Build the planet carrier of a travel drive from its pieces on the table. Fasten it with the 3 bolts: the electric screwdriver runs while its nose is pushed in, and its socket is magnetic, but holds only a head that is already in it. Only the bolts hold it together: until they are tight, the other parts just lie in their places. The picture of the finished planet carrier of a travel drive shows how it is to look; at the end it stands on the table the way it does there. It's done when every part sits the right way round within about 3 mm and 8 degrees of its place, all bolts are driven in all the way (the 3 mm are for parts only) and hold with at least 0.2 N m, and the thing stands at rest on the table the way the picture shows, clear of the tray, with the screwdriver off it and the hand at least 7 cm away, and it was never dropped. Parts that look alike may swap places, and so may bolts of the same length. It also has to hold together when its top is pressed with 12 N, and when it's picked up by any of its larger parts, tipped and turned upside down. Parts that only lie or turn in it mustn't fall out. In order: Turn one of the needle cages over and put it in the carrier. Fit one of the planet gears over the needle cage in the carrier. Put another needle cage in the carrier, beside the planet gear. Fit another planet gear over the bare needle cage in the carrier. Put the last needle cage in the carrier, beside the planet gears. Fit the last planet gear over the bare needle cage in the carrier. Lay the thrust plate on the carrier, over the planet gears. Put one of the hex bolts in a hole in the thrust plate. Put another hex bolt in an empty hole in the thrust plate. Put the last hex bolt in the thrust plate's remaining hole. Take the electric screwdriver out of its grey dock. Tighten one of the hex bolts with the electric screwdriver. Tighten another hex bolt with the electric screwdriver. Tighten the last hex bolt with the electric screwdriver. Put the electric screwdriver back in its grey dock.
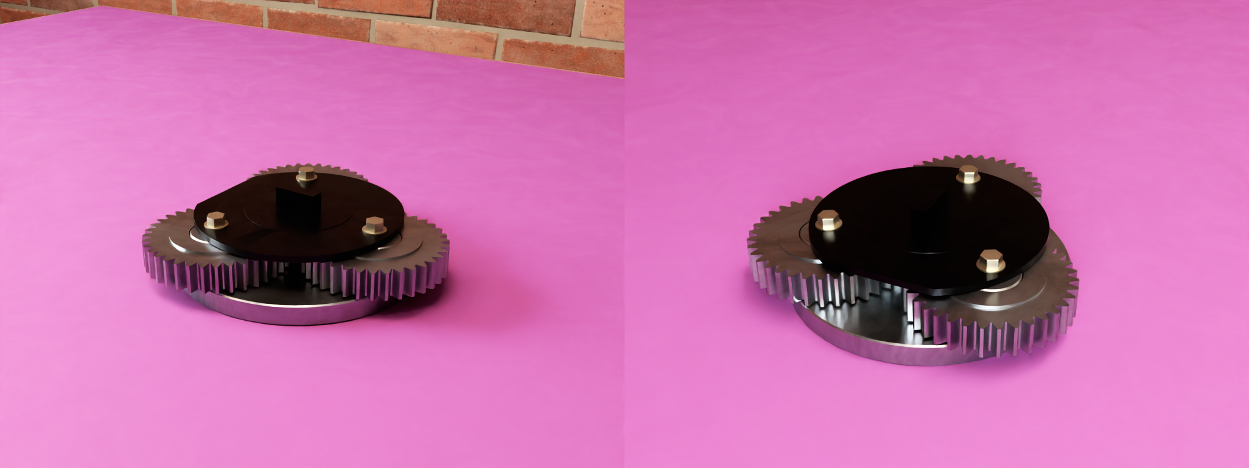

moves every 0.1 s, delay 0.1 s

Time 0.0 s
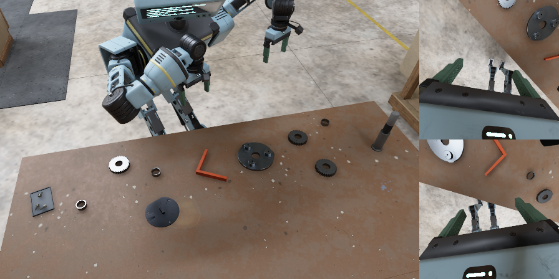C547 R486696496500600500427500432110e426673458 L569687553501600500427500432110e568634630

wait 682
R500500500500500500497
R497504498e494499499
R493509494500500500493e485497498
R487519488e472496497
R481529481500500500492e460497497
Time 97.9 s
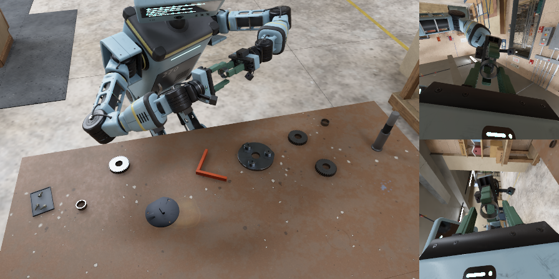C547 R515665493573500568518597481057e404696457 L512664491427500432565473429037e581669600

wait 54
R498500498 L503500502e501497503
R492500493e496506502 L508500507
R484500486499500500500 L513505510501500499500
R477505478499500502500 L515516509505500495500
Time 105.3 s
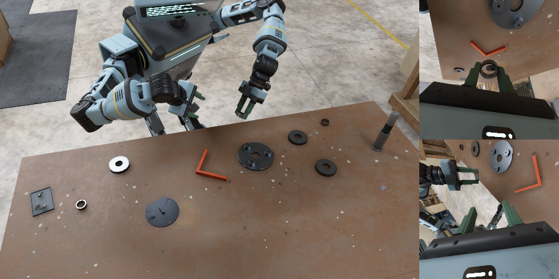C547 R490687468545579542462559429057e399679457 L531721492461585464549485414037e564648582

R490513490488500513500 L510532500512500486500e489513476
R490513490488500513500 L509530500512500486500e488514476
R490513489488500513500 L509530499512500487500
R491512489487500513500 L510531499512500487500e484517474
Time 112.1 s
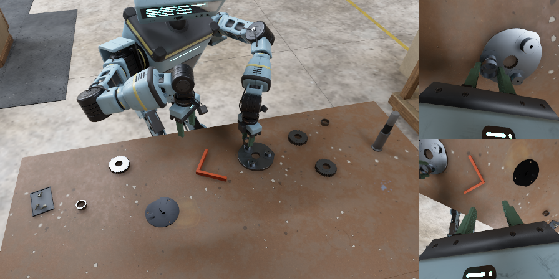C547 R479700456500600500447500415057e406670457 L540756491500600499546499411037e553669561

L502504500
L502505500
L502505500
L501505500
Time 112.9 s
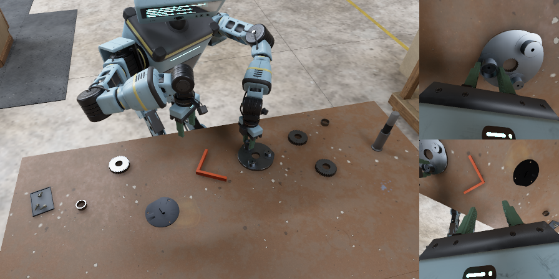C547 R479700456500600500447500415057e406670457 L541760491500600499546499411037e553671560

L499505500
L500506500
L500505500
L500505500
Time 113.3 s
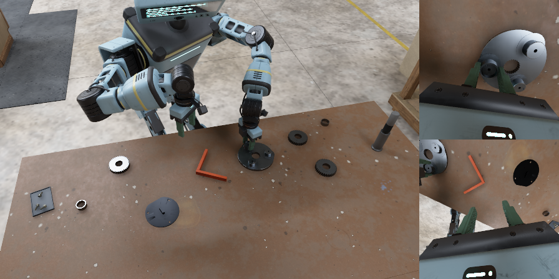C547 R479700456500600500447500415057e406670457 L541762491500600499546499411037e553673560

L500505500
L501505500
L501504500
L501503500
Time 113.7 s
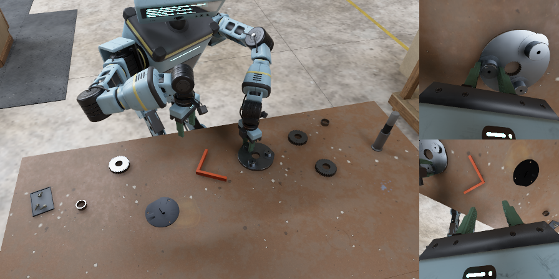C547 R479700456500600500447500415057e406670457 L541764491500600499546499411037e553674560

hold
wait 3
L501502500500500500517
hold
hold
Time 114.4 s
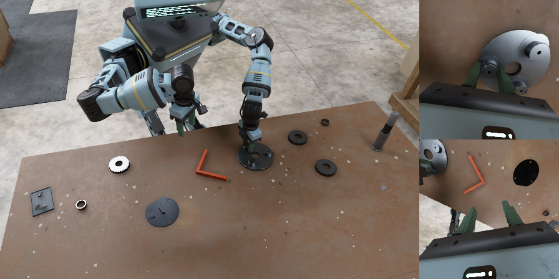C547 R479700455500600500447500415057e406670457 L542764491500600500546500411054e553675560

hold
hold
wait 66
L499498500
L499492500
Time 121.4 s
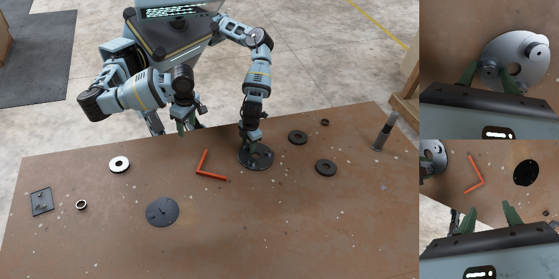C547 R479700456500600500447500415057e406670457 L541764491500600500546500411054e553674560

L499483499
L500474500
L500471501
L500477500
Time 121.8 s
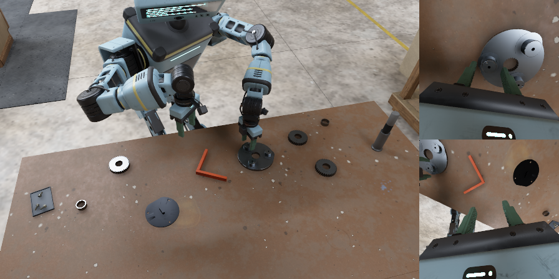C547 R479700456500600500447500415057e406670457 L541754491500600499546499411054e554668562

L500485500
L500493499
L500498500
hold
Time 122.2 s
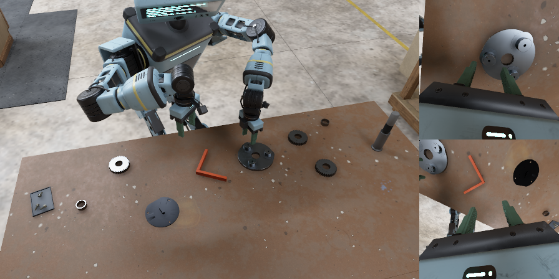C547 R479700456500600500447500415057e406670457 L541750491500600499546499411054e554666562

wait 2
B500501499
B502505495
B505511488
B508517480
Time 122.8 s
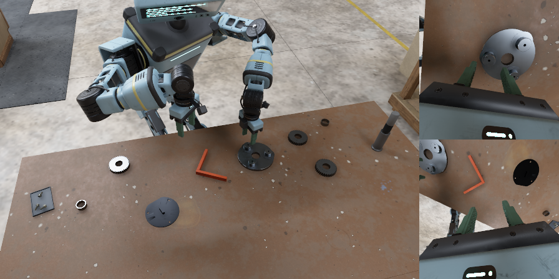C547 R479700456500600500446500416057e406670459 L541750491500600500545499411054e556666561

B511523473
B513528468
B514531464
B515533462
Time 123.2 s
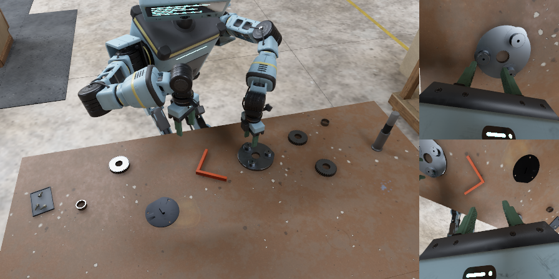C547 R478700457500600500439500421057e406670467 L543750486500600500537500407054e564666555

B515534462
B515532463
B514529466
B512525471
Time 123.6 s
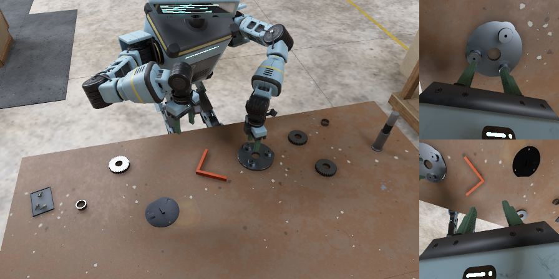C547 R477700459500600500430500429057e406670477 L546750480500600499525500403054e573666546

B509520476
B506514483
B503507491
hold
